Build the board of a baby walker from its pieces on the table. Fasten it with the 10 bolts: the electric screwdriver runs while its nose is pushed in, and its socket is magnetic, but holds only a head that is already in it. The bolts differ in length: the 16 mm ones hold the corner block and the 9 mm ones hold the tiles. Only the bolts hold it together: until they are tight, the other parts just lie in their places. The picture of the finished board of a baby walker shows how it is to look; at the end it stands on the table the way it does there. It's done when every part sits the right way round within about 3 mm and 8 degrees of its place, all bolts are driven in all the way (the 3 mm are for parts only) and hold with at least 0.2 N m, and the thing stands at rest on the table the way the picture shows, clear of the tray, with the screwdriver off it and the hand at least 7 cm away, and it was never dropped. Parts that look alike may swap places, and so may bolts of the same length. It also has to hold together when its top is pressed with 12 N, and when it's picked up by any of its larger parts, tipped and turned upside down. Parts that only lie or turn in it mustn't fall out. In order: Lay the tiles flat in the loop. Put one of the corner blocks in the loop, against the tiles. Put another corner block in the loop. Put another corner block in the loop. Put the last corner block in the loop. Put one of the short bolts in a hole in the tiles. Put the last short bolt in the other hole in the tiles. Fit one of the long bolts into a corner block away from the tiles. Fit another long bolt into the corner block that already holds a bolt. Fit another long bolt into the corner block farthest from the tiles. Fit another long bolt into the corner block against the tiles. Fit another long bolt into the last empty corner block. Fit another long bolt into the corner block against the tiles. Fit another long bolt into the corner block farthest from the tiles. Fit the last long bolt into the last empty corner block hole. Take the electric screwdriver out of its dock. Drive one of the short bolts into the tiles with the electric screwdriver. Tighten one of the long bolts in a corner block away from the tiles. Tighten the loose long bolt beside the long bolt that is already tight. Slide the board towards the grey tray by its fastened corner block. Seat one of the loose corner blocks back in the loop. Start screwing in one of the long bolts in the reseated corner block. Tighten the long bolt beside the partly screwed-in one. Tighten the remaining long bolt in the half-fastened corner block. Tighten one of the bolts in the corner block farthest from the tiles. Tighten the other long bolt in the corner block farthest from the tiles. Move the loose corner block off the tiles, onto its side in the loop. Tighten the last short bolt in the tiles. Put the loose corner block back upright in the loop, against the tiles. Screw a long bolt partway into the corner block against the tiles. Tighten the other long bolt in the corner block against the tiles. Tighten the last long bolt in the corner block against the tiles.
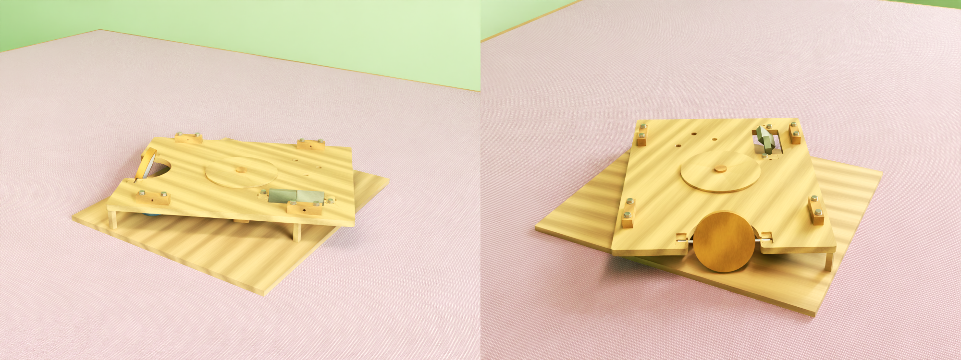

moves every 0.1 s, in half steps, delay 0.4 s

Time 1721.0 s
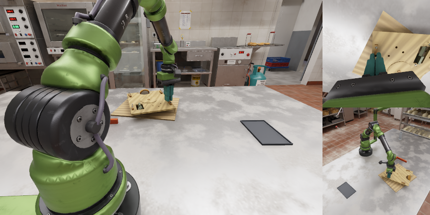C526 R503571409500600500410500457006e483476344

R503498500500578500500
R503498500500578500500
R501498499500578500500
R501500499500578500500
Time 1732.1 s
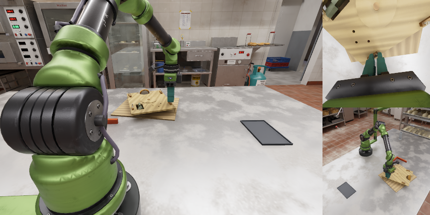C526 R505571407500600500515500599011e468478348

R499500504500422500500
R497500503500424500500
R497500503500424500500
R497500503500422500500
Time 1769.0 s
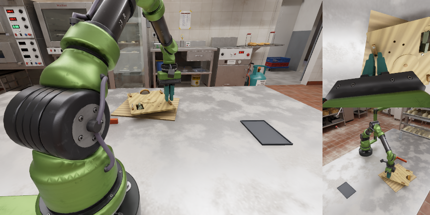C526 R503571409500600500404500471012e482476344

R497500497499422499500
R498500496499424499500
R498500496500424500500
R501500496500422500500
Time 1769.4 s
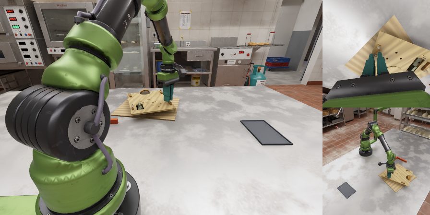C526 R502570408500600500436500423012e485475342

R501498496500422500500
R501500496500422500500
R501500496500424500500
R500500497500432500500
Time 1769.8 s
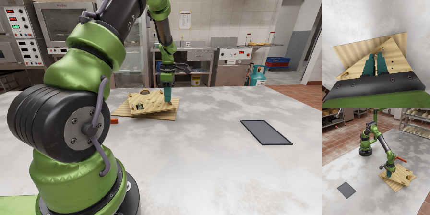C526 R502570408501600500480500402012e488475341

R501500499500448500500
R501502499500468500500
hold
hold
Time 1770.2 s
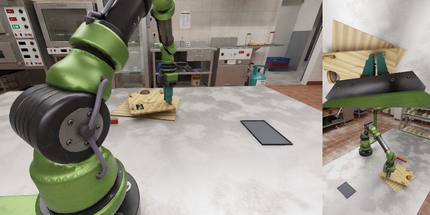C526 R502570407500600500543500410012e492476339

hold
hold
hold
hold
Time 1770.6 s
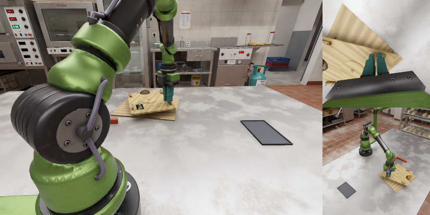C526 R502571406500600501565500424012e494476338

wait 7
R500500500500500500497
hold
R500500500500500500508
hold
hold
R500500500500500500497
R500500500500500500497
hold
hold
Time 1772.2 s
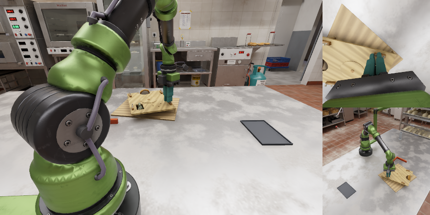C526 R502571406500600501565500424007e493476338

R500500500500498500497
R499500501500502500500
R499500501500518500500
R497500503500536500508
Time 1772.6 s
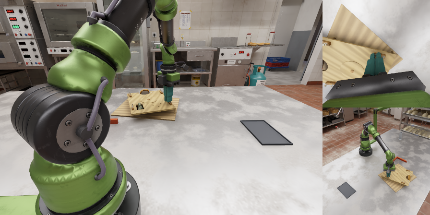C526 R502571406500600500565500424005e493476338

R497500503500556500508
R497500503500570500500
R499500504501576501500
R499498504501576501500
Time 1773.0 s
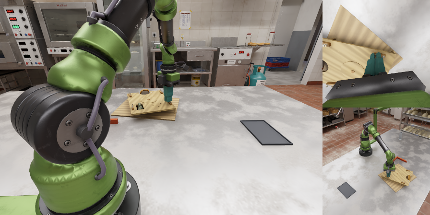C526 R502571406500600500561500421005e493476338

R499500504500576500500
R499500504500578500500
R499500504500578500500
R499502504500578500500
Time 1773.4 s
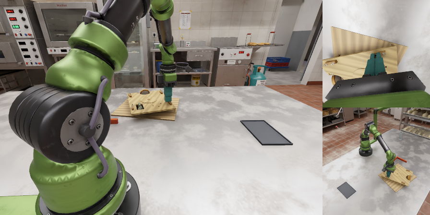C526 R502571407500600500518500402005e490475340

R502502504501578501500
R502502504501578501500
R503500503500578500500
R503500503499576501500
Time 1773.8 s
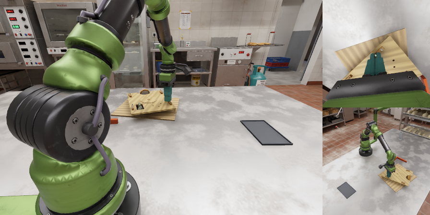C526 R502571408501600500462501408005e486475341

R504500501501576501500
R503500500500578500500
R503500500500578500500
R504500501500578500500
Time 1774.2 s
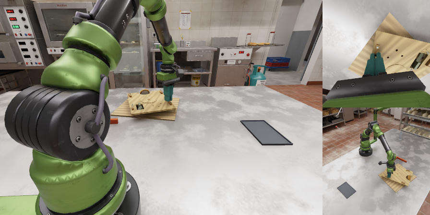C526 R503571409501600500418501443005e483476343

R504500498500578500500
R504500498500578500500
R503500497501578501500
R503500497500576500500
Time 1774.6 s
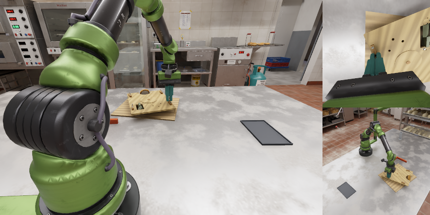C526 R503571409501600500400501497005e480476345

R503500497500576500500
R503500497500578500500
R501500496500578500500
R500500497500578500500
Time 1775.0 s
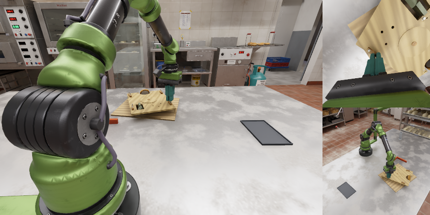C526 R504571409500600500415500552005e476476346

R498502496501578501500
R498502496501574501500
R497500497500560500500
R499500499500542500514
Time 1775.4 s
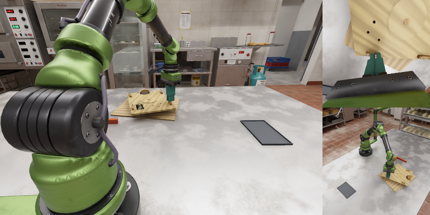C526 R505571408501600500456500590005e473477347

R497500500500522500507
hold
hold
R501500499500494500500
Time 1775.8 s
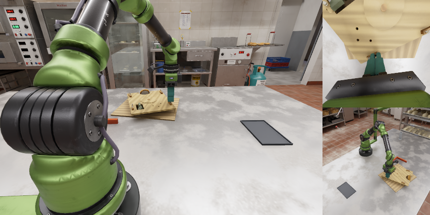C526 R505571407501600500507500600005e469477348

R503502500500482500500
R501500501500464500500
R500500503500444500500
R502498504500430500500
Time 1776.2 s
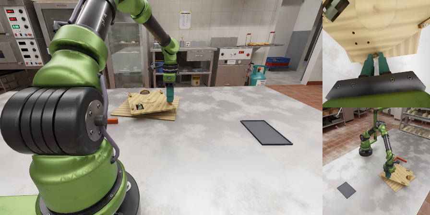C526 R505571407501600500517500599012e468478348

R502498504500424500500
R500498503500422500500
R497500503500422500500
R496500502500422500500
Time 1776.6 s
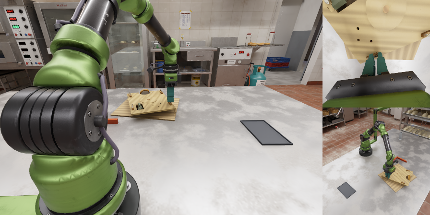C526 R505571407501600500492500600012e470477348

R497498503499422499500
R497500503499424499500
R497500503499424501500
R499500501499422501500
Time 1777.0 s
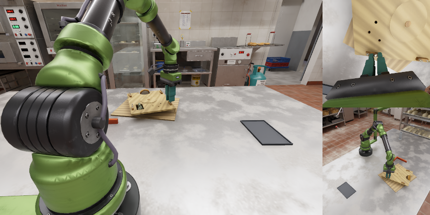C526 R505571408500600501440500580012e474476346

R496500502500422500500
R496500502500422500500
R496500499500422500500
R496500499500424500500
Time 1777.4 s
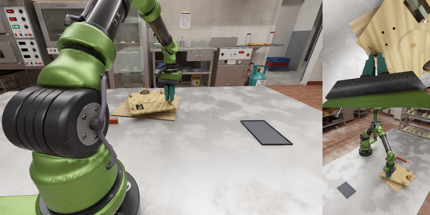C526 R504571409500600500406500534012e478476345

R496498499500424500500
R497498497500422500500
R498500496500422500500
R498500496500422500500
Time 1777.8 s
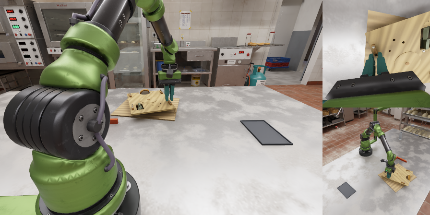C526 R503571409500600500403500477012e481476344

R500500497500422500500
R497502497500422500500
R498504496500424500500
R498502496500424500500
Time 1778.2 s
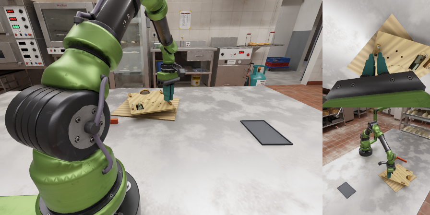C526 R502570408500600500430500428012e485475342

R500500497500422500500
R500500497500422500500
R501502496500422500500
R501502496500426500500
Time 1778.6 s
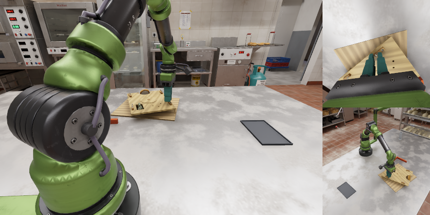C526 R502571408500600500480500402012e488475341

R500500497500440500500
R499498499500458500500
R501498499500478500500
R500500500
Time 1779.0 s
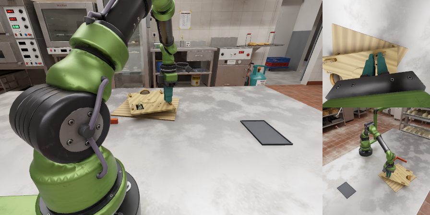C526 R502571407500600500537500407012e492476339

hold
hold
hold
hold
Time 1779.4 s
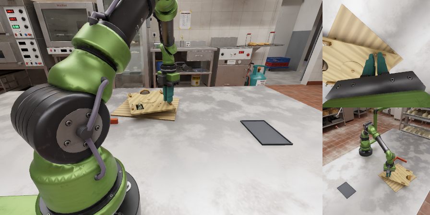C526 R502571406500600500565500424012e494476338

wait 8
R500500500501500499497
R500500500501500499508
hold
hold
hold
R500500500499500501497
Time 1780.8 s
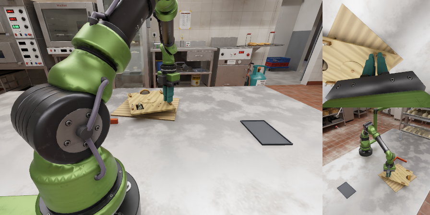C526 R502571406500600500565500424012e494476338

hold
R500500500500500500500
hold
hold
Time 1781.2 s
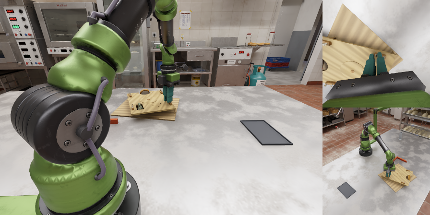C526 R502571406500600501565500424010e494476338

R499500501500506500500
R499500501500520500500
R497500503500538500500
R499500504500558500500
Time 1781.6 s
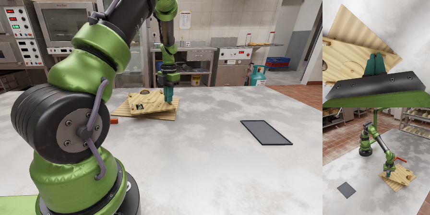C526 R502571406500600500565500424005e494476338

R499500504500572500500
R499500504501578501500
R500498506503578500500
R500498506501578499500
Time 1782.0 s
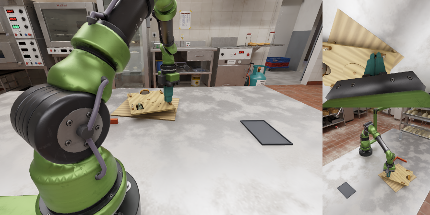C526 R502571406500600500553500415005e493476339

R500500506500578500500
R500500506500578500500
R502500504500578500500
R503500503500578500497
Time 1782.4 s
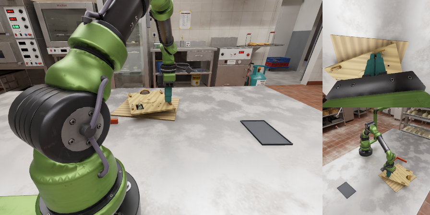C526 R502571407500600500508500400005e489475340

R503500503501576501500
R503500503500576500500
R503498503500578500508
R504498501500578500500
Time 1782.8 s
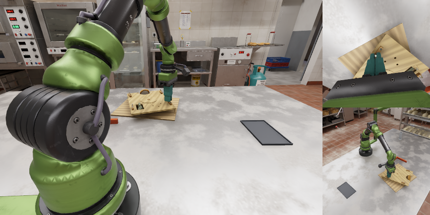C526 R502571408500600500446500416005e486476342

R504498501501578499508
R504500501501578499500
R503500500500578500500
R503500500500576500500
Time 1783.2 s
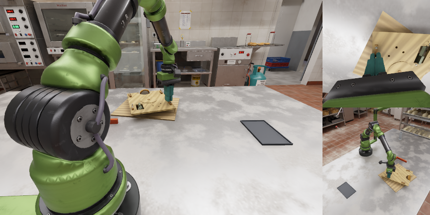C526 R503571409500600500409500458005e482476344

R503500500500576500500
R501500499500578500500
R503500497500578500500
R503500497501578501500
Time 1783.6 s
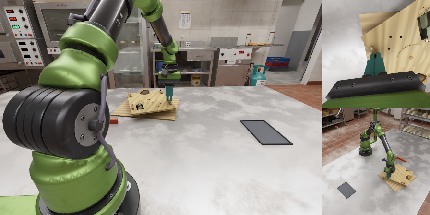C526 R504571409500600500401500514005e479476345

R503500497500578500500
R503500497500578500500
R503500497500576500500
R501500496500576500500
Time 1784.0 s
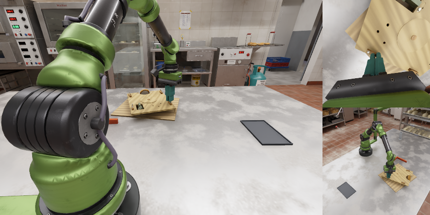C526 R504571408500600500425501566005e475477346

R501500496500572500500
R501500496501558499500
R501500499500538500515
R501500499500518500507
